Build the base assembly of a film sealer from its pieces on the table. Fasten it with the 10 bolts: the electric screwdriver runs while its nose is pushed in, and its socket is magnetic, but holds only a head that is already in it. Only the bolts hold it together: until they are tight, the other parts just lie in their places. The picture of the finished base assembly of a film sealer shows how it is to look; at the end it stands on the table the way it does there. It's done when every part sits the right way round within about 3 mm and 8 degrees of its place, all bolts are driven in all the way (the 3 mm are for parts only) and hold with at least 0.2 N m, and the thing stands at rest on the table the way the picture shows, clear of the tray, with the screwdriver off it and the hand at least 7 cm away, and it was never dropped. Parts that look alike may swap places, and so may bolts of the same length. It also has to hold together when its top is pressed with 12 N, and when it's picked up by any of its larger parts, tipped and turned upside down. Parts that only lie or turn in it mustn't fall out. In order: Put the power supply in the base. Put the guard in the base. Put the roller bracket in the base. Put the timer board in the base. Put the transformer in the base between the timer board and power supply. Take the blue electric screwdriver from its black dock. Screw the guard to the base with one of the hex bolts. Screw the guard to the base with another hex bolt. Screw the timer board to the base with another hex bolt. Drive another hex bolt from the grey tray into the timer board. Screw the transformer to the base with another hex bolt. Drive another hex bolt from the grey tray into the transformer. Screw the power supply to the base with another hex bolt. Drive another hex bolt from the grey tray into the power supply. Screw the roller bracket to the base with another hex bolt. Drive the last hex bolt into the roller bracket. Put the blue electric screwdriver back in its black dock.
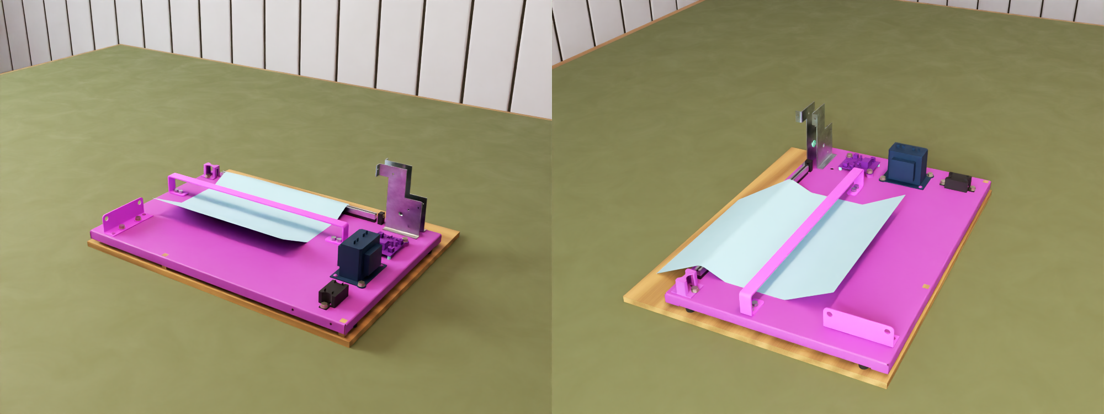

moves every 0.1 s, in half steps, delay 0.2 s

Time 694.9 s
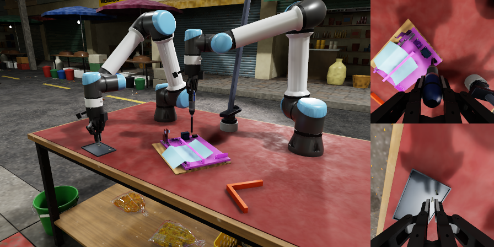C518 R397616530500600500524500597010 L508571548499600499529501596029

R506516499 L502510502
R502514498 L502506500
R498510500 L500504500
R498506500 L500502500
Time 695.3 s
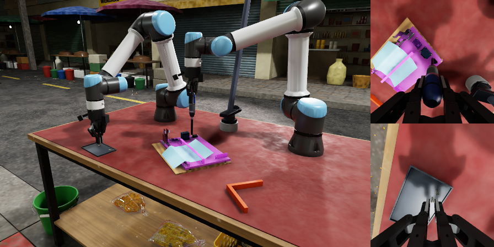C518 R399619530500600500523500597010 L509574548499600499529501596029

R500506502 L500500500
R502504502
R502502502
hold
